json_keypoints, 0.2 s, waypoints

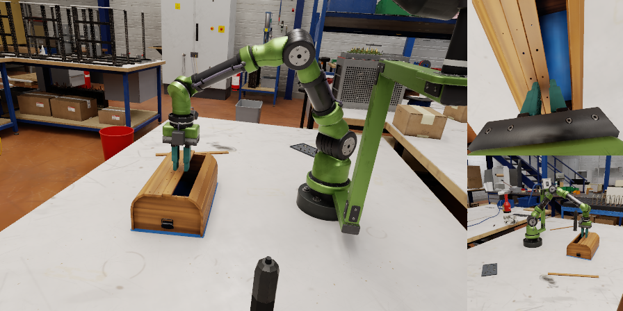R 433 107 125, 0 1 -100, -99 -11 0, 20. Camera 163 890 493, 14 -92 -37, -98 -18 7
{"arm": {"points": [432.7, 106.7, 244.9, 452.7, 109.5, 124.9, 412.5, 105.2, 124.9]}}

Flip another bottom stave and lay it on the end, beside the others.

{"arm": {"points": [434.4, 106.7, 244.5, 457.8, 110.3, 124.5, 410.8, 104.7, 124.5]}}
